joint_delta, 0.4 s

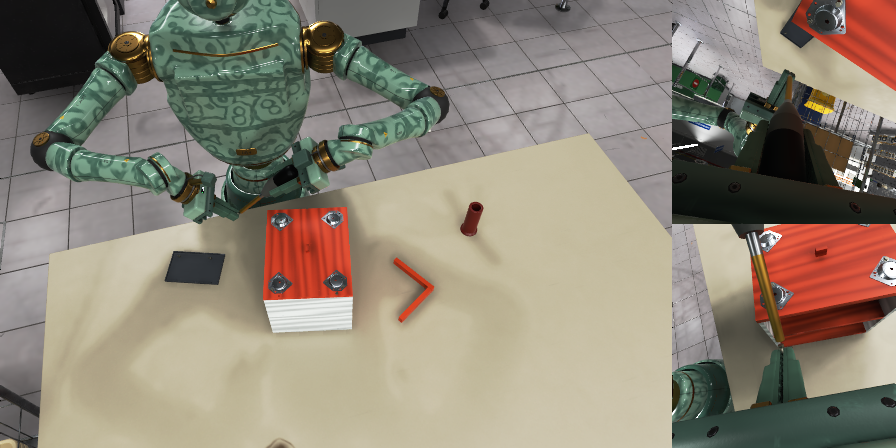R joints 87 36 -79 109 -103 70 -41, 459 -7 236, 0 64 -77, 100 0 0, 2. L joints 78 57 -58 114 138 -65 -9, 462 105 343, 7 -88 -47, 97 18 -18, 36. Torso joints 295. Base. Camera 1204 206 1219, -58 3 -82, 7 100 -2

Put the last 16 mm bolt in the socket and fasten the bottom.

R515478505490500510514498 L500500500500500501501490 B500500500
